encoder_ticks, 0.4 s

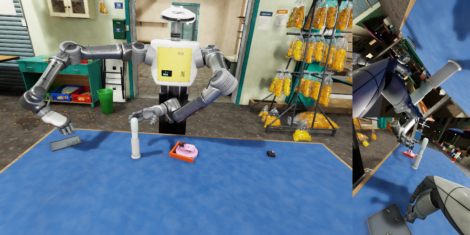R joints 62 79 -87 70 145 -71 -85, 519 -531 84, -26 6 -96, 27 96 -2, 0, tips 18 40 122, 19 62 123, 7 47 80, -11 44 72. L joints 82 21 -124 112 -41 -71 39, 507 -145 161, 96 -25 -7, 26 96 13, 104, tips 9 10 133, 24 -107 136, 6 -113 135, -11 -113 131. Torso joints 721. Base. Camera 1391 39 628, -90 -1 -43, -3 100 5
2753,2946,1054,2845,3698,1236,1084,0,18,40,122,19,62,123,7,47,80,-11,44,72,2977,2282,639,3319,1586,1242,2489,104,9,10,133,24,-107,136,6,-113,135,-11,-113,131,721,0,0,2048

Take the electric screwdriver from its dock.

2708,2900,1064,2756,3694,1203,1045,0,17,40,122,19,62,123,7,46,80,-11,44,72,2977,2278,633,3314,1584,1238,2496,103,9,10,133,25,-112,134,7,-113,135,-12,-112,131,724,0,0,2048
